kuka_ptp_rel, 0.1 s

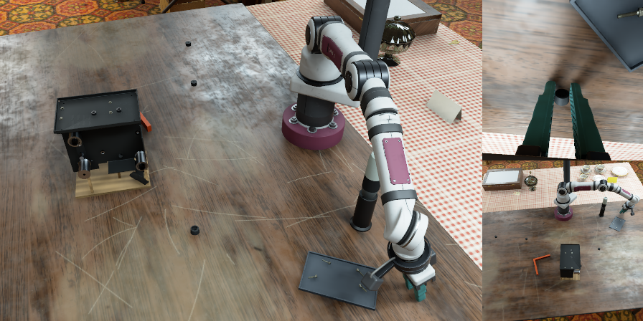R joints -31 74 44 -2 84 -139, 413 346 15, -28 25 -93, -68 -73 1, 17. Camera 1024 250 795, -68 -31 -66, -42 91 1

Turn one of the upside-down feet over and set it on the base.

PTP_REL {A1 0.00, A2 -0.34, A3 0.19, A4 -0.08, A5 0.17, A6 0.00}
GRIP(11.3)
